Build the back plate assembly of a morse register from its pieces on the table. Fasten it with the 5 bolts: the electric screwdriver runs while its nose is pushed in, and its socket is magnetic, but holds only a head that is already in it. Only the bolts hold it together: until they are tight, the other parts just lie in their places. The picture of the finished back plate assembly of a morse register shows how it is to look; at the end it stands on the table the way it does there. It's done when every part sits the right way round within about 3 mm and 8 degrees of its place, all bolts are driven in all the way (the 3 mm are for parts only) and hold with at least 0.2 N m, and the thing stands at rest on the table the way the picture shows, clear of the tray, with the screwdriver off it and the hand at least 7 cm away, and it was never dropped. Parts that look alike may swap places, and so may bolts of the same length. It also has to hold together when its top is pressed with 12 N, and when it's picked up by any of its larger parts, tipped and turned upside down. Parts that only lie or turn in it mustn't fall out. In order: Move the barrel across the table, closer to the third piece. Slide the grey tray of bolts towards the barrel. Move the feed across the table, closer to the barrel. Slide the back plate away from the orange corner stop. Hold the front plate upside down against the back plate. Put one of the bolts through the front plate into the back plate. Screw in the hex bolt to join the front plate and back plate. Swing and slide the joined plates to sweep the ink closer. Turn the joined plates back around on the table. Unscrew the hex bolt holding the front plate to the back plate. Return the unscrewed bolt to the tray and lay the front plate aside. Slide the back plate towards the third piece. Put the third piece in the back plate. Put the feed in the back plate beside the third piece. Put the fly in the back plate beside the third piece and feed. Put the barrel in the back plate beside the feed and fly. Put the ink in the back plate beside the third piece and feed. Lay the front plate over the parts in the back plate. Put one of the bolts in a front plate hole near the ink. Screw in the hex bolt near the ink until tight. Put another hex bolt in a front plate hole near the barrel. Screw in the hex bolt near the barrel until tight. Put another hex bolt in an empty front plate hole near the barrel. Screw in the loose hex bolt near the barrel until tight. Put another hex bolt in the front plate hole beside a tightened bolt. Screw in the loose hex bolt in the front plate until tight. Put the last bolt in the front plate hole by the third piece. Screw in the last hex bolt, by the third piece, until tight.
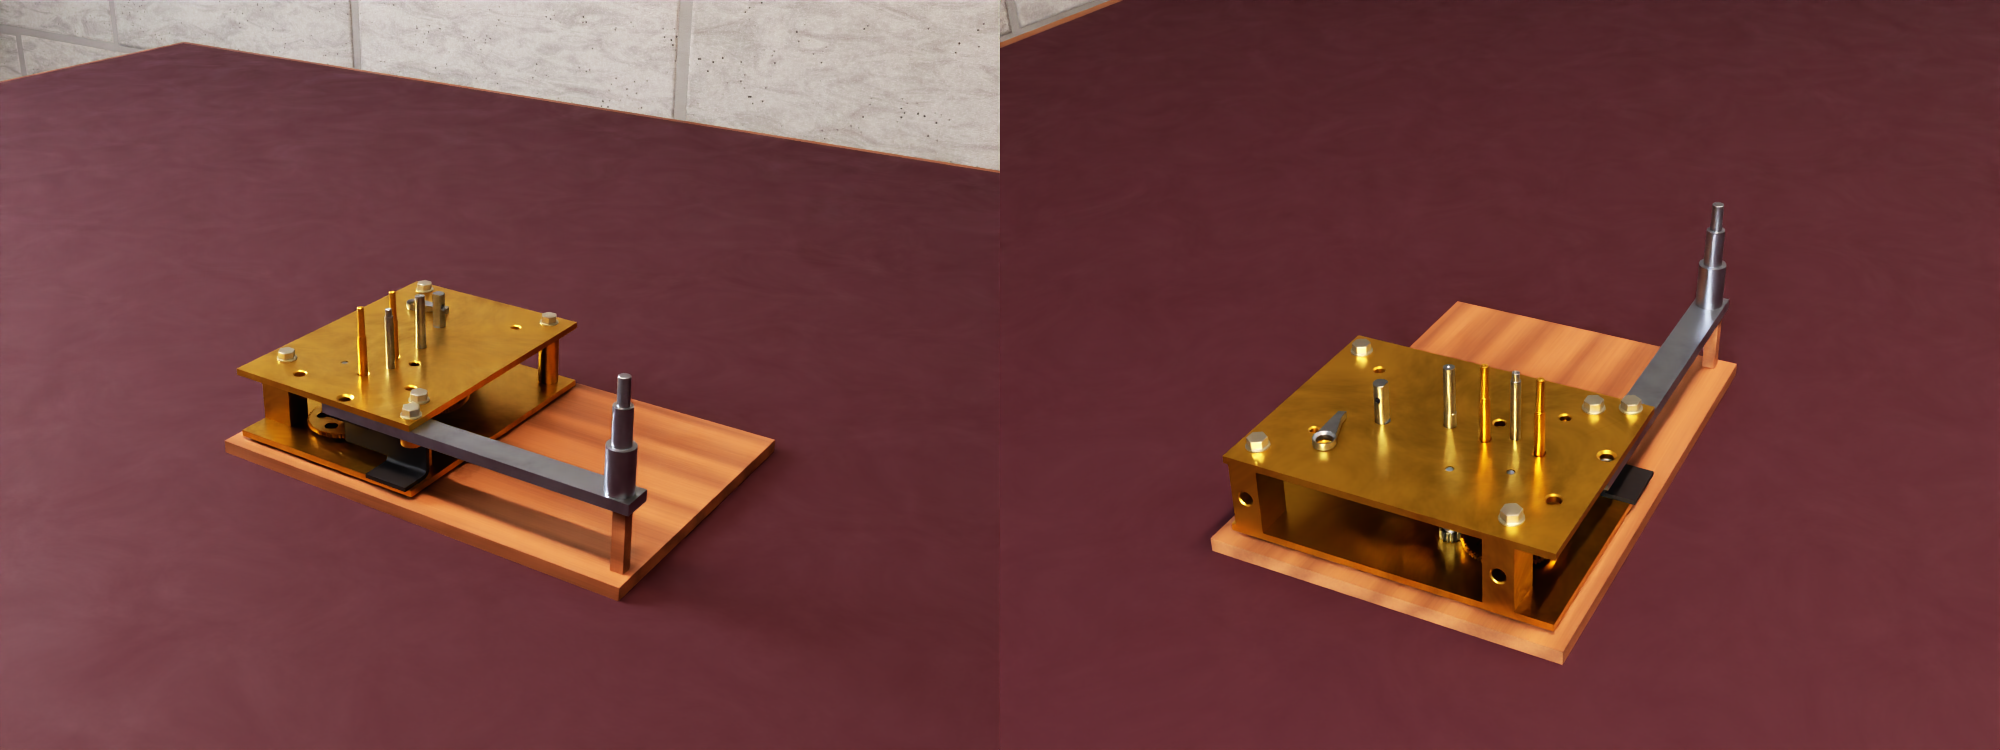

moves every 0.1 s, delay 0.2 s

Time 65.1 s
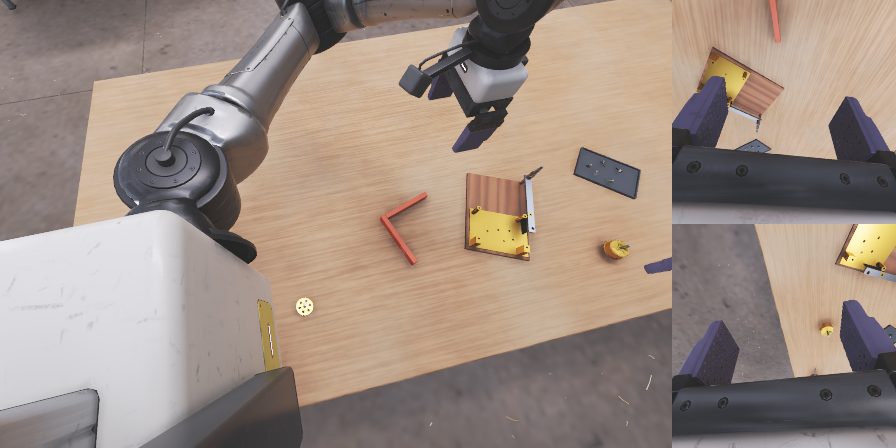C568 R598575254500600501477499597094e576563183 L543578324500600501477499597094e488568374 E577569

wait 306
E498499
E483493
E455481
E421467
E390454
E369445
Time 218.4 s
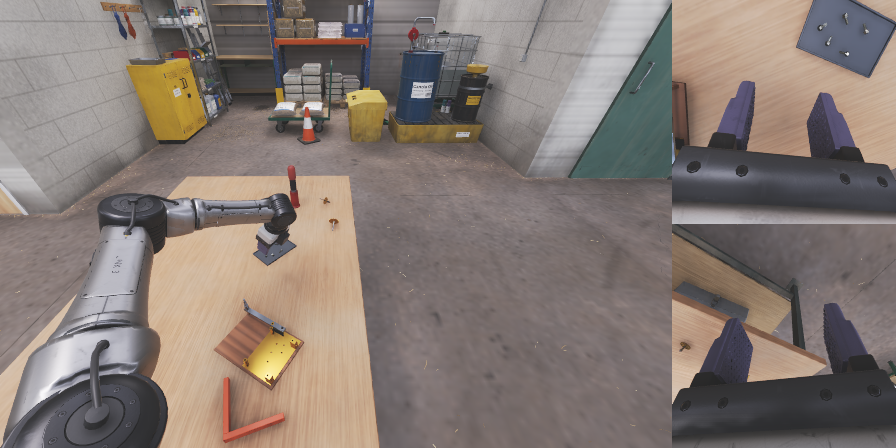C537 R592614207501600500570499429066e586556127 L440644410463590524553499585049e401575347 E561538

L475523529502508503500
L482528521501505502500
L489530514
L494527509
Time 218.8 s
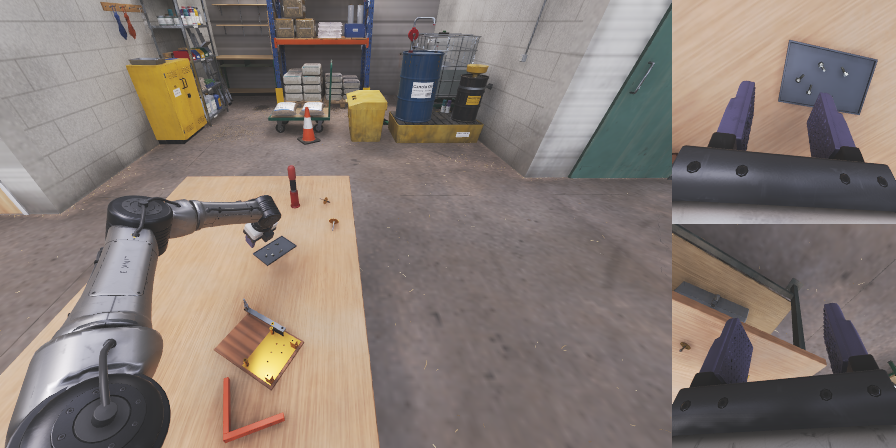C537 R592614207501600500570499429066e586556127 L426652425462587532565500576049e404577348 E561538

L497519505
L500509502
hold
hold
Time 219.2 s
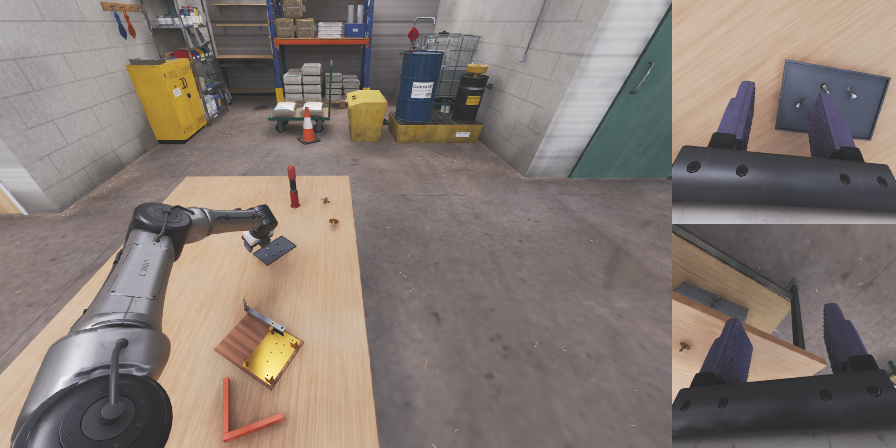C537 R592614207501600500570499429066e586556127 L422662429462586533566500575049e409583350 E561538

hold
L500500500
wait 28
L500500500500500500463
L499505501
L499513502
L498519503
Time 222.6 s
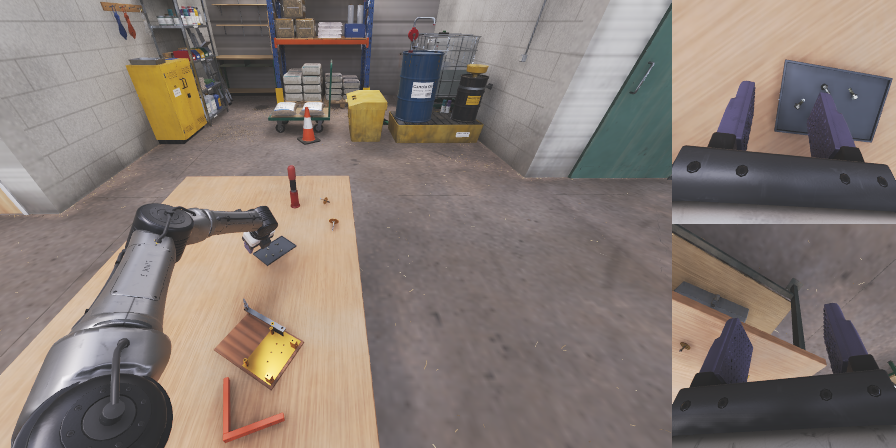C537 R592614207501600500570499429066e586556127 L422663430462586533566500575049e409583350 E561538

L497522505
L497521505
L498517503
L499513501
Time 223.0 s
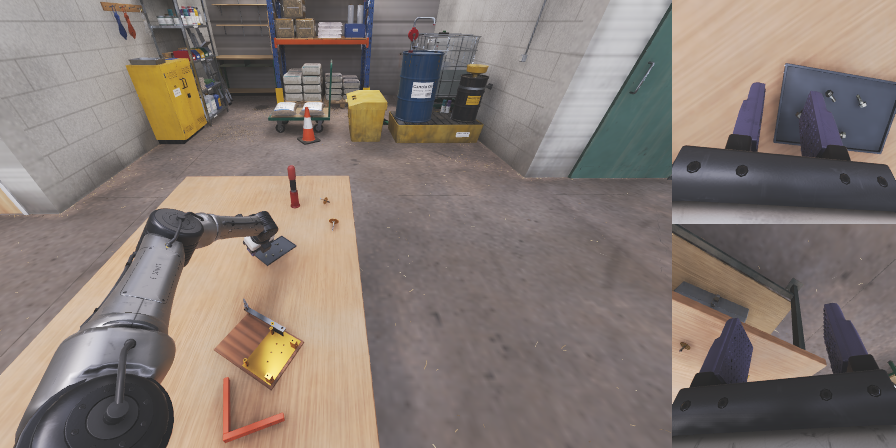C537 R592614207501600500570499429066e586556127 L421670431462586533566500575029e413588351 E561538

L499510500
L500507500
hold
hold
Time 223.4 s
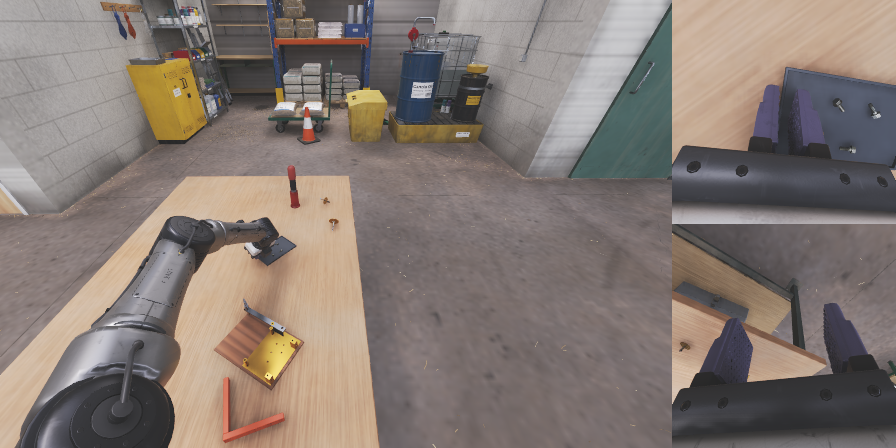C537 R592614207501600500570499429066e586556127 L420676432462586533566500575012e417592351 E561538

hold
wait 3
L500501500
L500502500
L500503500
